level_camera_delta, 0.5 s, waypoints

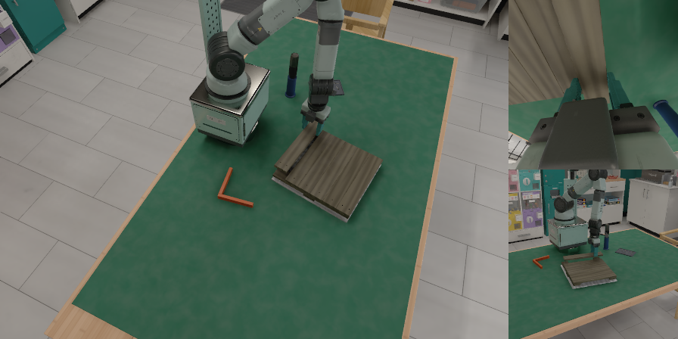R 225 1028 890, 0 100 0, -82 0 58, 51. Camera 1108, 0 83 56, 100 0 0

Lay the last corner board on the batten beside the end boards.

R498503495500499501490
